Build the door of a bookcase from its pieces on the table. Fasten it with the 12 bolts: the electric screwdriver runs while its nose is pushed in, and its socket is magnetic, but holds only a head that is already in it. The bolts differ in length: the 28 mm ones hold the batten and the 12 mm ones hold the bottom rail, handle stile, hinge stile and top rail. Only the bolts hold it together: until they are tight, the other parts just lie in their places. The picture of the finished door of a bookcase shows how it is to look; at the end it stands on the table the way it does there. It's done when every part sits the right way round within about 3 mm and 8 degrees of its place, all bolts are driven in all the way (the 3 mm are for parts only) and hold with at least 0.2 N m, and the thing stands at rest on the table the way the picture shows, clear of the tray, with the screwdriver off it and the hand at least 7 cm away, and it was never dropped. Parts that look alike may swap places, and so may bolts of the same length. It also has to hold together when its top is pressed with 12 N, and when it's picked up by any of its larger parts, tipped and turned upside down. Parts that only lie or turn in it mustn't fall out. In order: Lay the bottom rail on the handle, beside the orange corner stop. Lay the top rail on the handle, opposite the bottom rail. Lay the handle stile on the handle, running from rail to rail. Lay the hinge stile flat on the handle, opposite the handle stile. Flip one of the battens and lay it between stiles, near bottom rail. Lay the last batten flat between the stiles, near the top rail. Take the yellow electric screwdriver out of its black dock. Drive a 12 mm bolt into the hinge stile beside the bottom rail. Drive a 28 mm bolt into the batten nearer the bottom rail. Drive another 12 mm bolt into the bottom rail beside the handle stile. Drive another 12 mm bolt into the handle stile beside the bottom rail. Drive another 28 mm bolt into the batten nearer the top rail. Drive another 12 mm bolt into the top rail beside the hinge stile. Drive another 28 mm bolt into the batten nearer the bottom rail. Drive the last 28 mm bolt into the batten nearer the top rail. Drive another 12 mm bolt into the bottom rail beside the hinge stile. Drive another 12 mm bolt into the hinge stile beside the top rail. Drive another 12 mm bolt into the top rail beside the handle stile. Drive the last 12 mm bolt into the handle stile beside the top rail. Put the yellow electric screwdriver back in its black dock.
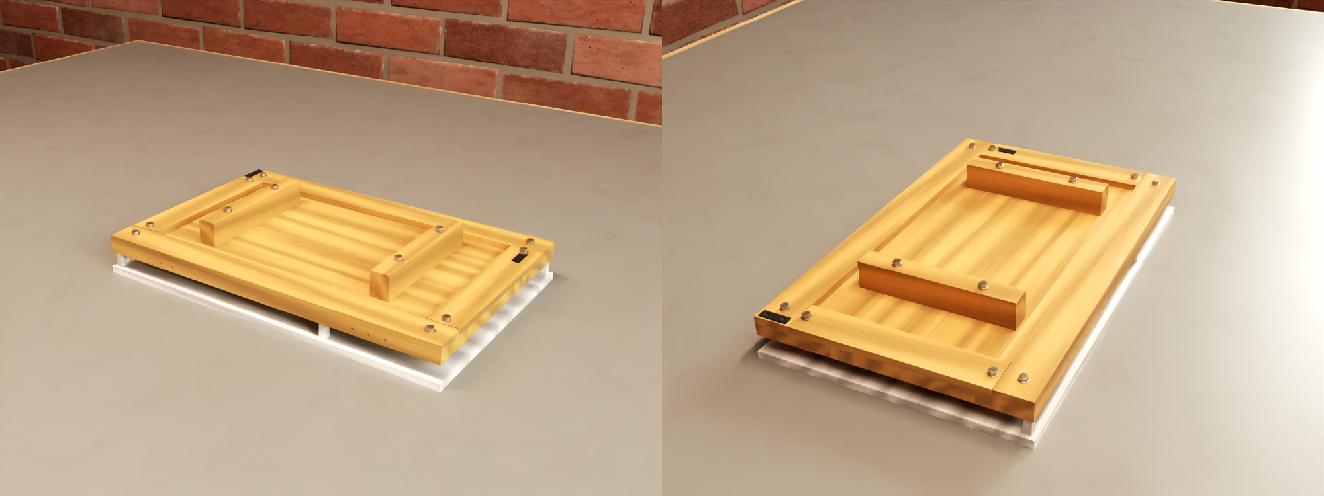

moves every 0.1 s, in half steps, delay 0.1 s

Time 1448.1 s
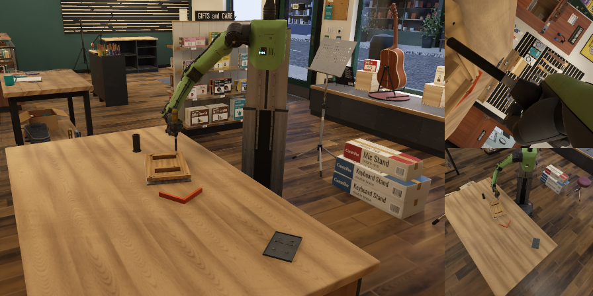C521 R440646708461503408592503461000t535564602i520538567m505537567r490535560e467589801

R500500500
hold
hold
R502500499
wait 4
R500500500
R500502500500502500500
R500506500
R500506500502504499500
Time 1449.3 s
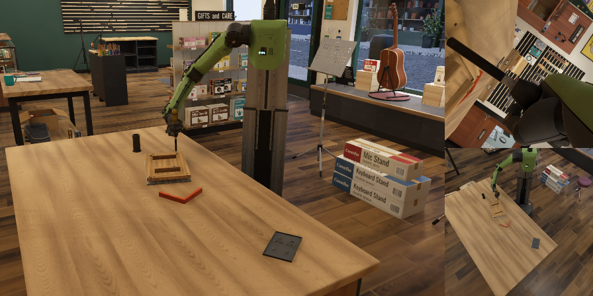C521 R440647708460502408592503460000t535564602i520538567m505537567r490535560e468590801

R500506500r500508494
R500504500
R499504498500502500500
R499506498500504500500
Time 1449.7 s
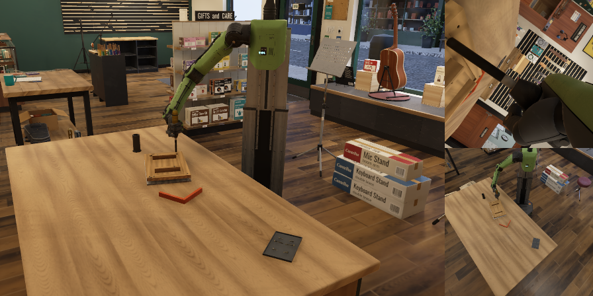C521 R440648708459503409591503459000t535564602i520538567m505537567r491535560e468591800

hold
R498504501
R498504501
hold
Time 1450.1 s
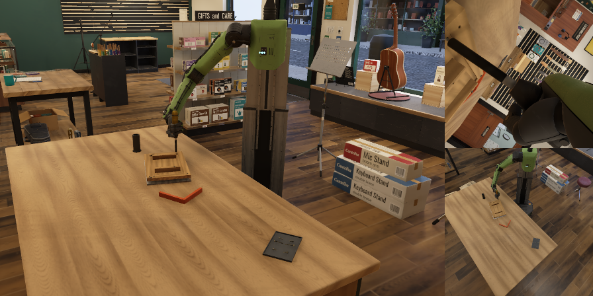C521 R440648707458503409591503458000t535564602i520538566m505537567r491535561e469591800

hold
R499504503
Rm501508494
Ri501509491r499507493
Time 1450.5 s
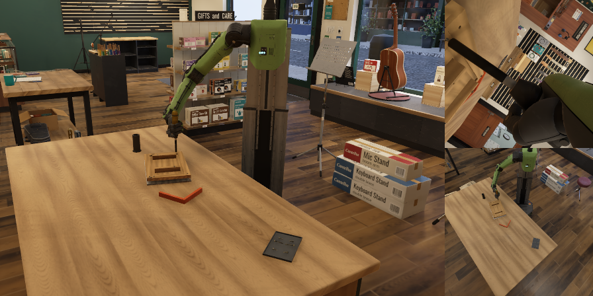C521 R439648707458504409591503458000t535564602i520538566m505537567r491535561e469591800

R500506500
Rm500508494
R500504500498502501500
hold
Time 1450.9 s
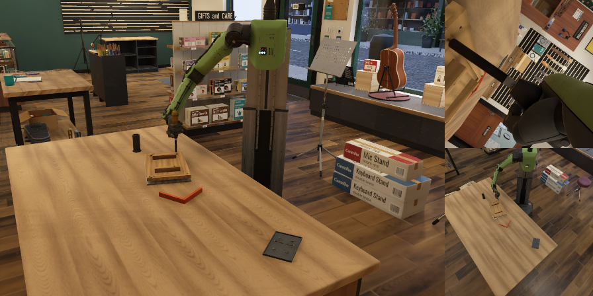C521 R439649707457504410590503457000t535564602i520538566m506537567r490535560e469591800

hold
hold
R500506500
hold
